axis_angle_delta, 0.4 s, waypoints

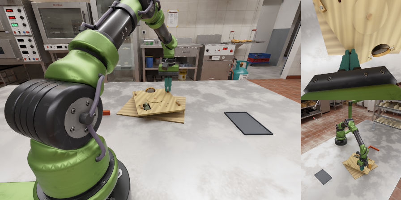R 503 -232 59, 0 -1 -100, 14 99 -1, 6. Camera -174 -122 314, 90 -2 -43, -3 -100 -1

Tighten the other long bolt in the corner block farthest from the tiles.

position: 0.1 0.4 -0.1; rotation: 0.01 -0.01 -1.00 36.5; gripper: 0.4
